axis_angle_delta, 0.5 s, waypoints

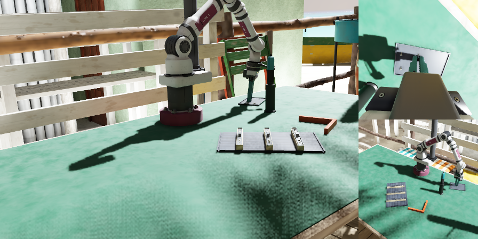R -16 406 16, -11 -6 -99, -52 86 0, 6. Camera 1165 -850 396, -78 56 -26, 60 80 -5

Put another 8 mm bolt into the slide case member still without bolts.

position: -1.2 0.3 2.3; rotation: 0.93 0.32 0.16 0.1; gripper: 0.0
